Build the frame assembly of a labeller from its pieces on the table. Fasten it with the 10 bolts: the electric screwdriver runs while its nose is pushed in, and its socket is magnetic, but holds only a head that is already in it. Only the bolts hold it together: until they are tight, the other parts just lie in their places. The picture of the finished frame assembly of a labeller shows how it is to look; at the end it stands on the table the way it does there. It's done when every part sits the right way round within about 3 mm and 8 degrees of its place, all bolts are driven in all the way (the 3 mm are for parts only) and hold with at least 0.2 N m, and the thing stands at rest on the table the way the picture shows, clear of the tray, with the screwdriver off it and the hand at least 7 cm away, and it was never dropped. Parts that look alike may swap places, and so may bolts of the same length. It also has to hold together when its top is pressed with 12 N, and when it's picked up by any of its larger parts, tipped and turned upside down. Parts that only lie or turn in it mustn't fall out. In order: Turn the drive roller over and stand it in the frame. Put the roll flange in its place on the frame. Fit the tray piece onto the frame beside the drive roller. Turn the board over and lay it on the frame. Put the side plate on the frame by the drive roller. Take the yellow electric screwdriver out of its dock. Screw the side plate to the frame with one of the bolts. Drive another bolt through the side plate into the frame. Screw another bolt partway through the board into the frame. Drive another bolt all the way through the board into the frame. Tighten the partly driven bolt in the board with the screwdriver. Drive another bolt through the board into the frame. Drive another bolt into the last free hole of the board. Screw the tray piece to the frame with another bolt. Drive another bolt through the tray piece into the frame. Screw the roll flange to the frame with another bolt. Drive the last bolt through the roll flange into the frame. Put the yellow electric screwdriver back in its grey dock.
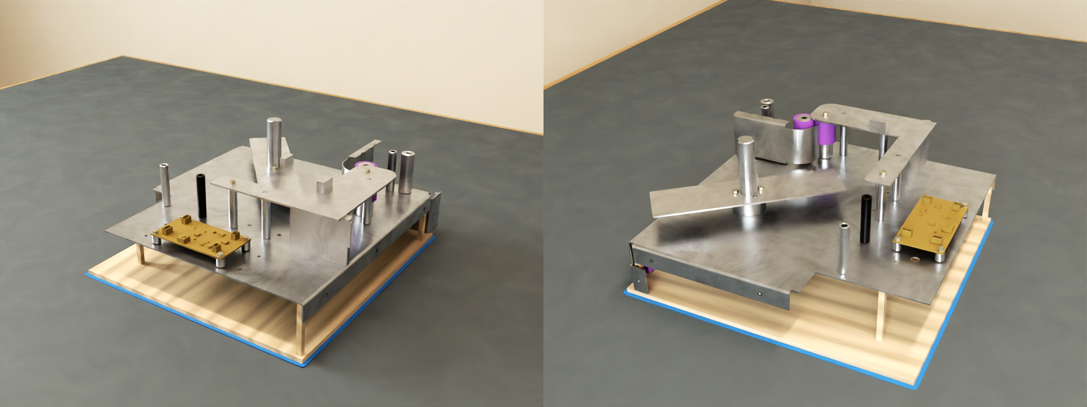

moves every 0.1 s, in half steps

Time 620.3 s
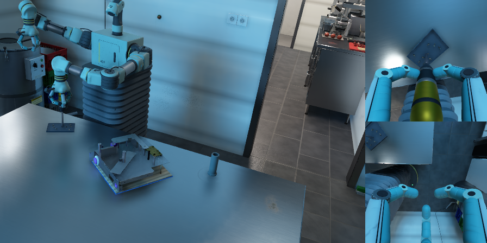C527 R294670762501600500435500576036t500474633i523513633m478513633e278639824 L358721692500600502400500500028t500523632i517488632m479491632e426668674

L505498509500420500500
L503498510500420500500
L502498508500422500500
L495498507500444500500
L486498507500468500500
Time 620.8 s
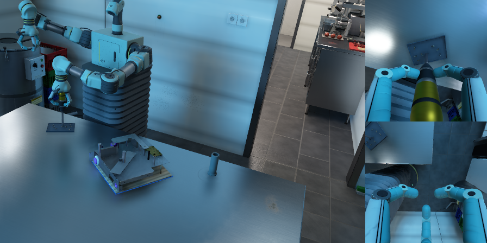C527 R294670762501600500435500576036t500474633i523513633m478513633e278639824 L358721693499600502412500452028t500523632i517488632m479491632e425673675

L473498509
L463498511
R503498501 L456498512
L455498513
L453498513
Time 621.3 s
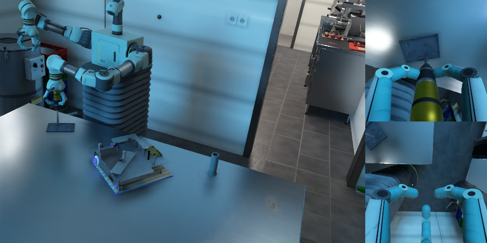C527 R294670762501600500435500576036t500474633i523513633m478513633e278639824 L349721695500600502415501448028t500523632i517488632m479491632e418672678

L455498513
L461498511
L469498510499504503500
L481498508499522503500
L493498504499546503500e488496507
